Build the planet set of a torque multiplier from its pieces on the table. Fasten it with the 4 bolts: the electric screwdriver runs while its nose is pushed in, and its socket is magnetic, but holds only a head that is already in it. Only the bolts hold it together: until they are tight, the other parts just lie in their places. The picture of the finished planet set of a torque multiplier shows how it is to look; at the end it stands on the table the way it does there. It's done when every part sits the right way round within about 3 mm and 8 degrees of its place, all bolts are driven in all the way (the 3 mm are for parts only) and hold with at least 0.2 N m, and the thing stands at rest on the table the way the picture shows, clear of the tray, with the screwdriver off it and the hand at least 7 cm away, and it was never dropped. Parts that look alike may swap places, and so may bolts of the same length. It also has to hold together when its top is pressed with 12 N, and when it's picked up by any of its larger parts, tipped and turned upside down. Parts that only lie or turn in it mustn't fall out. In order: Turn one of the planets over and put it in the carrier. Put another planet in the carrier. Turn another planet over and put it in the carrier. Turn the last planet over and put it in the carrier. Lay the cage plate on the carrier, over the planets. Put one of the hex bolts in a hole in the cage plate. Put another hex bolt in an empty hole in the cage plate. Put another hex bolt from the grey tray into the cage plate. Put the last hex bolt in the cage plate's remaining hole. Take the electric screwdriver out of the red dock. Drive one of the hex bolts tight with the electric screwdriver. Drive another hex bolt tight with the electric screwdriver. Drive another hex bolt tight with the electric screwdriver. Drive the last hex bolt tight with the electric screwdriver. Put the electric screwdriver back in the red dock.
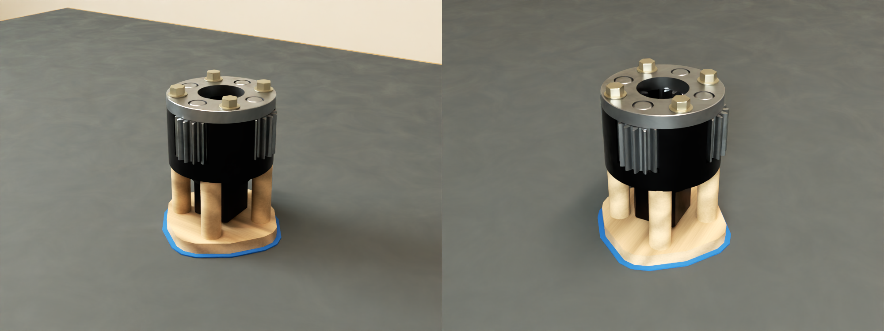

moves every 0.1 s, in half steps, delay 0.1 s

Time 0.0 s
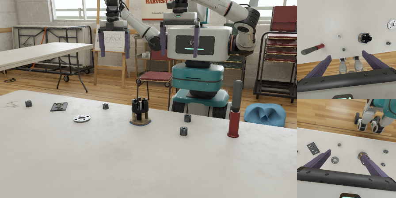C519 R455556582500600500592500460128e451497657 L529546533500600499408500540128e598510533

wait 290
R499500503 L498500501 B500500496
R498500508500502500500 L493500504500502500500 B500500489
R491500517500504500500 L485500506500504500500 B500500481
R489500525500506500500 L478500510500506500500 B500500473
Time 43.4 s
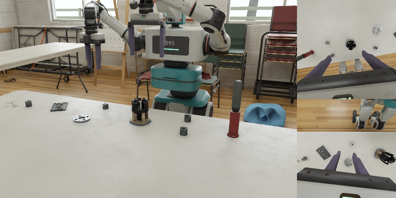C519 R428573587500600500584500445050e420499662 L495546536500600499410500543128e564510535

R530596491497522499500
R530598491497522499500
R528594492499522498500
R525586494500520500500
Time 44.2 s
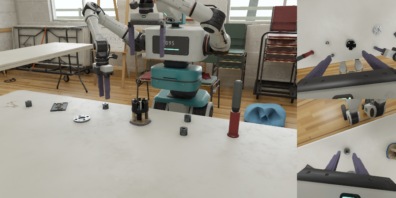C519 R438612585500600500562500421050e417502643 L495546536500600499410500543128e564510535

R501520497498506501500e488518496
hold
R500500500500500500500
hold
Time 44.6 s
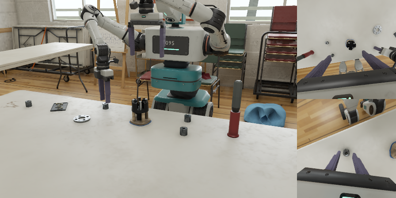C519 R439614584500600500560500420050e415505642 L495546536500600500410500543128e564510535

R500500500
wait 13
R500506500
R498514501
R498520501
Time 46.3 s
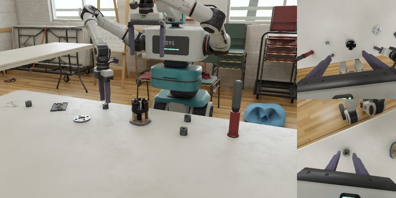C519 R439615584500600500560500420050e415505642 L495546536500600500410500543128e564510535

R500524500
R500520500500502500500
R500512500
hold
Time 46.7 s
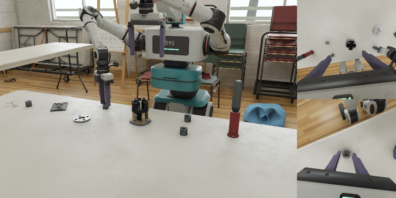C519 R439620584500600500559500419050e415506640 L495546536500600500410500543128e564510535

R500502500
R500502500500500500460
R500500500500500500460
R500500500500500500460
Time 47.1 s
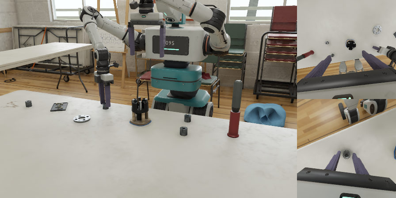C519 R438620584500600500559500419050e415507639 L495546536500600500410500543128e564510535

hold
R500500500500500500460
hold
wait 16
R500498500499500498500 L500502500501498502460
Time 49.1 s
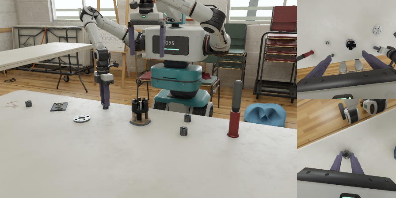C519 R438620584500600500559500419031e415507639 L495546536500600500410500543128e564510535

R500490500498504492500 L504506502503492505460e519498493
R502476499494510487500 L509514506506484510460
R512460493491518477500 L517524513510470517460
R525448487489524467500 L525534518519458524460
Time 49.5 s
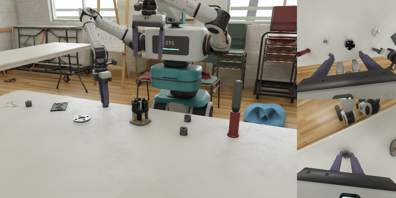C519 R439616584508600496554493416031e413508645 L497549537494600502406493534092e568511533

R540440478488528458500 L529542520527450528466
R554438469487532452500 L531550521529446529500e617560469
R564440466490532450500 L531552521536446528500
R567440464494530448500 L530550519540446527500
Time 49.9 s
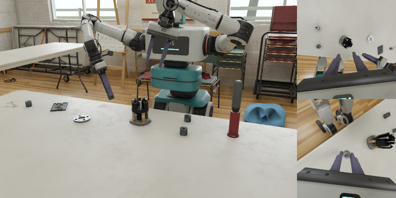C519 R451602578541589480524469408031e409519661 L504560542466593516406468488050e596525524

R568438461497528445500 L525546518543448525500
R568436461499528444500 L519538519547452523500
R567438464499526444500 L505526520551454523500
R565438465501524443500 L490516518553456522500
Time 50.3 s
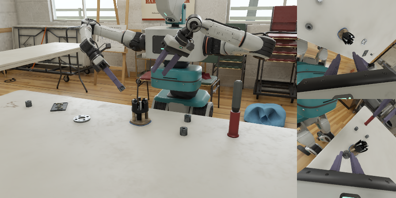C519 R464590571565569470494465407031e408524663 L507567546444579527423463447050e614537526

R567436464504520441500 L477508516555460518500e547538520
R568438461505516439500e493524476 L472502515557464517500
R566442462505514439500e492512463 L473498514552470515500
R561448463507510442500e492506453 L478498511545478512500e519530512
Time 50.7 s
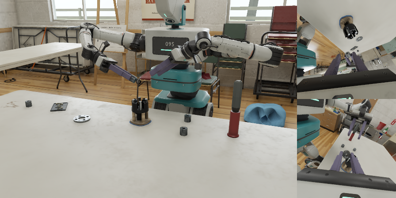C519 R481575561586532459464480409031e406529658 L502569550424553536450487414050e627548531

R554462469507508446500e496510447 L485500507531486509500
R544474473507506454500e498514450 L492502502518492506500
R530482484505502466500
R518492491504500479500e499512475 L500500500502500499500
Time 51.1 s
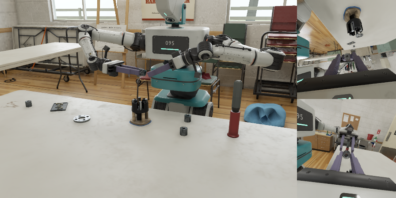C519 R490568556590506457457497410031e405531649 L500569551419544538457499410050e629551532

R508498498501500490500
L500500500500500500500
hold
hold
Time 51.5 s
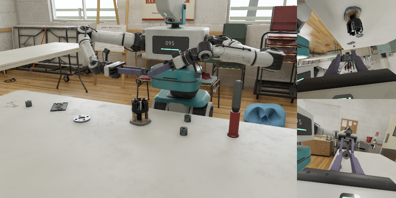C519 R491568555590500457457501410031e405533646 L500569551419544538457499410050e629551532

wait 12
L498500501
L495498503
L490496506
L485496509
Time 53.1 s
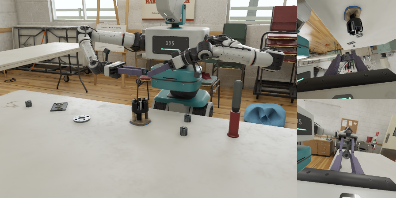C519 R491568555590500457457501410031e405533646 L499568551419544538457499410050e628551532

L481498511
L481500511
L485502509
L489502505
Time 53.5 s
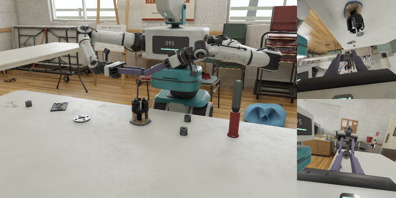C519 R491568555590500457457501410031e405533646 L495568554419544538457499410050e624551529

L494502501
hold
hold
L500500500500498500460
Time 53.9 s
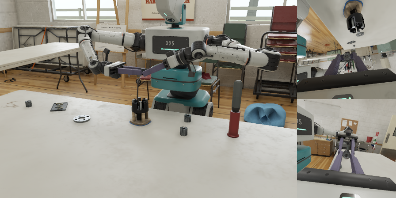C519 R491568555590500457457501410031e405533646 L494568554419544538457499410050e623551529

L500500500500498500460
L500500500500500500460
L500500500500500500460
L499500503500500500490
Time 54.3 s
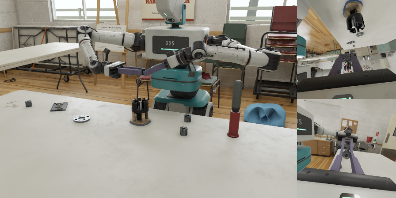C519 R491568555590500457457501410031e405533646 L494569554418544538458499409032e623551529

L499500503500500500490
L501500502500502500490
hold
hold
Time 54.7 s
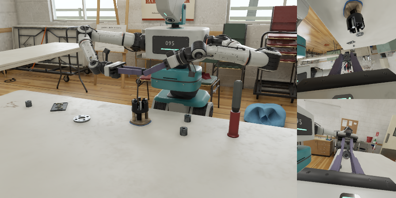C519 R491568555590500457457501410031e405533646 L494568554418544538458499409032e623551529

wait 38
R500500500500502500519
hold
hold
L499498498
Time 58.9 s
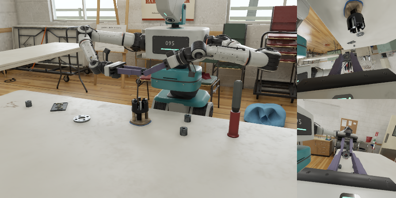C519 R491568555590500456456501410050e405533646 L494569554419544538457499410032e623551529

R498500501 L499498498497500499500
R491500505e501492502 L502498496492500498500
R480500510 L506502494482500494500
R463502516503500501500 L505508490469502488500
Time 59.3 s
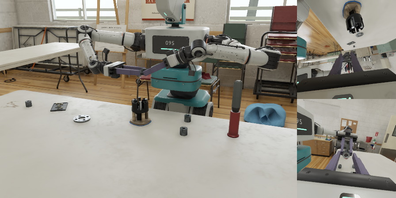C519 R490568556590500456456501410050e405532647 L494568553419547536457496410032e623550529

R443506521507502503500 L503514486458506481500
R426512524513506506500 L502518480449510475500
R417518525520510509500 L500522477446512472500
R408524526523512512500 L497526476446514469500
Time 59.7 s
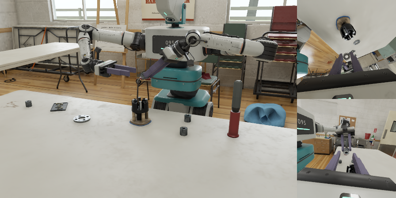C519 R474570561587508452452507413050e405532660 L495573549432571518448471420032e614538525

R403526526526512512500 L496526474448516468500
R402524527527514514500e512510558 L496526474450518465500
R402522527527516514500 L497526476452520464500
R402524524526516512500 L497526476456520462500e407442510
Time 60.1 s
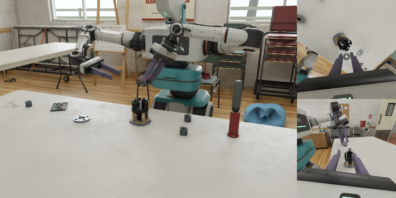C519 R455575566581524447443517420050e407534671 L494578544452588498431461439032e601529524

R402526524526516512500e510556539 L496526479458522458500
R404524523526518512500 L498524485461522456500
R406526522525520510500 L499522491466522455500
R406528522523520512500 L501518495469522456500
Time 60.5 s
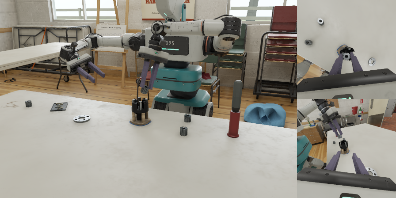C519 R431581572570543443429527434050e410551681 L493585540484595472409474466032e574516529

R402530524523520512500 L502518499473522456500
R401528525523522512500 L500514500480516463500
R401526525522522513500 L498510501486512473500
R407524524522522513500 L500504500492506486500
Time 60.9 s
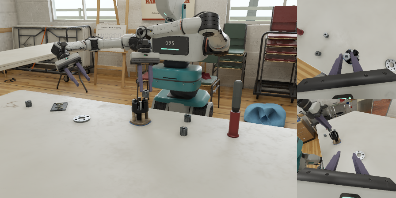C519 R410587578556558441418530452050e410552681 L494588540506591458402497481032e557514536

R409524523520522514500
R407524524519524512500 L500500500500500500500
R402526524519526512500
R401526525519526512500
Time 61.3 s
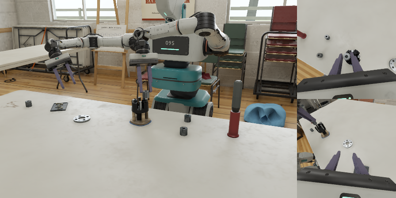C519 R392592582542569441409529469050e410548681 L494588540507590457402499482032e556514537

R403526526519526512500
R402528524517526513500
R401530523516526514500
R402530524514528512500
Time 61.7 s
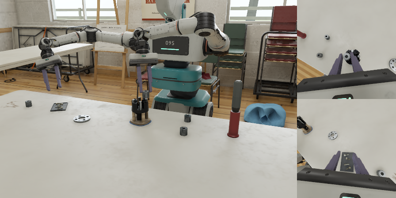C519 R367599589522581446403523494050e408534674 L493588540507590457402499482032e556514537

R402528524513528513500
R402526524514528515500
R404526523513530513500
R406528519511530514500
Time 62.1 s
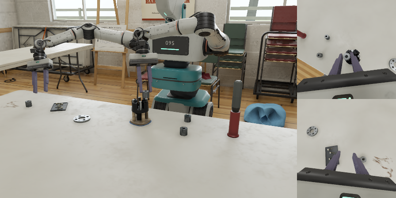C519 R349604594506587451402514514050e407530668 L493588540507590457402499482032e556514537

R412530516509528515500
R431528509508526514500
R454526505507522512500
R476522498503516510500
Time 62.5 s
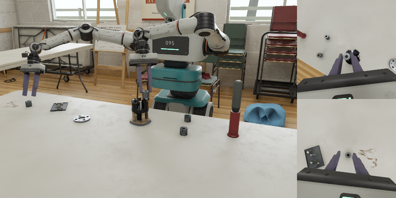C519 R331611597486590458407502536050e405531657 L493588540507590457402499482032e556514537

R491516496501510506500
R498508497
R501502497501502502500
R500500500
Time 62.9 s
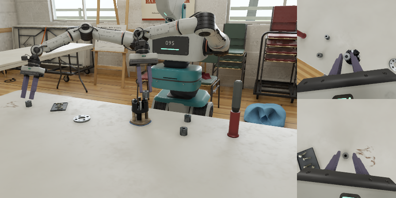C519 R330613596482590460408500540050e405530657 L494588540507590457402499482032e556514537

hold
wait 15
L500502500
L502506499
L502510499e501498502
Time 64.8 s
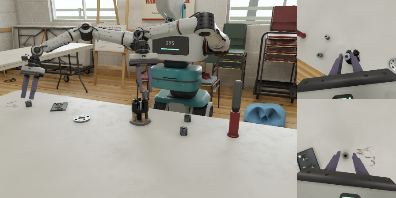C519 R330613596482590460408499540050e405530657 L494589540507590457402499482032e556514537

L502512499
L500510500
L500512500
L500512500
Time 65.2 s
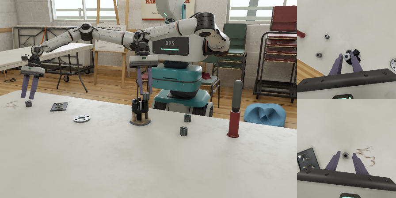C519 R330613596482590460408499540050e405530657 L494591540507590457402499482032e555515537

L500510500
L500510500
L503510501
L503510501
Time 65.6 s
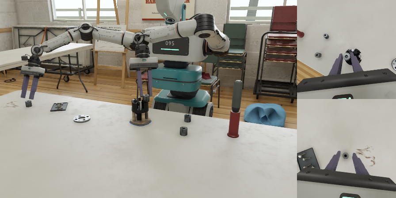C519 R330613596482590460408499540050e405530657 L494594540507590457402499482032e555516536

L500510500
L500512500
L500512500
L500510500
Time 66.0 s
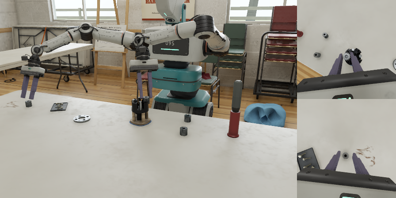C519 R330613596482590460408499540050e405530657 L494596540507590457402499482032e554517536

L500510500
L500510500
L500508500
hold
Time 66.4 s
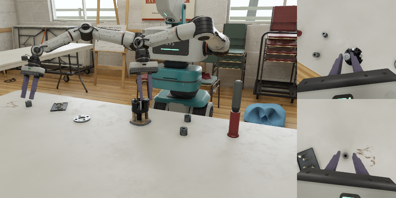C519 R330613596482590460408499540050e405530657 L494598540507590457402499482032e554518536

hold
hold
hold
hold
hold
L500500500
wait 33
L500498500500500500515
L500498500500500500509
hold
L500500500
hold
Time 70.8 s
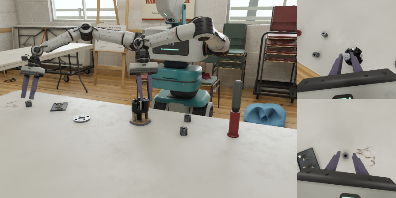C519 R330613596482590460408499540050e405530657 L494599540507590457402499482039e554518536

hold
L500498500
R501506502 L500492500
R502512503 L500484500
R504520502 L501480502
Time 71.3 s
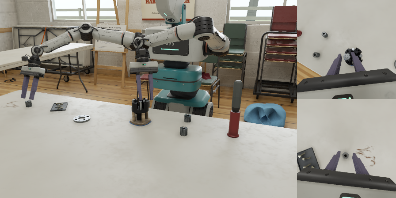C519 R330615596482590460408499540050e405531657 L494597540507590457402499482041e554518536

R503522498 L501482502
R500516496 L500490500
R498510497
R499506498
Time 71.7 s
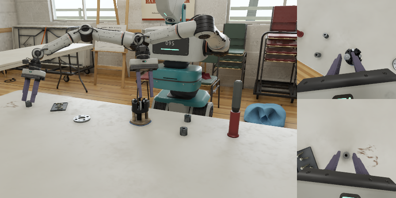C519 R331618596482590460408499540050e405532657 L494595540507590457402499482041e555516536

hold
hold
R500498500500500500460
R500500500501500497460
R500500500502500499460
